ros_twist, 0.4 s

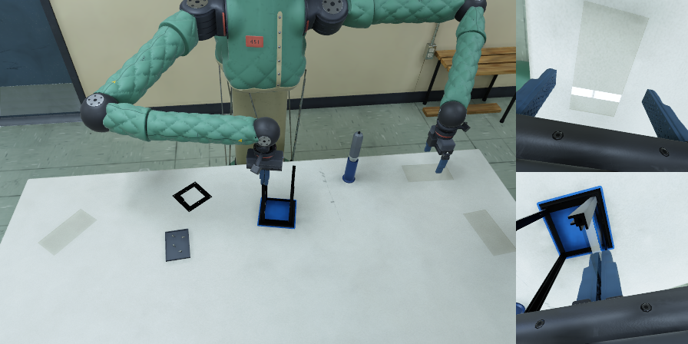R 641 -49 148, 0 0 -100, -19 -98 0, 2. L 517 596 71, 0 1 -100, 100 -2 0, 105. Base. Camera 1534 -140 1114, -69 5 -72, 8 100 -1

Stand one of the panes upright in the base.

right_twist: {linear: {x: 0.000, y: 0.000, z: -0.006}, angular: {x: 0.00, y: 0.00, z: 0.00}}
right_gripper: {position: 0.000}
left_twist: {linear: {x: 0.000, y: -0.001, z: 0.001}, angular: {x: 0.00, y: 0.00, z: 0.00}}
left_gripper: {position: 0.105}
cmd_vel: {linear: {x: 0.000, y: 0.000}, angular: {z: 0.000}}
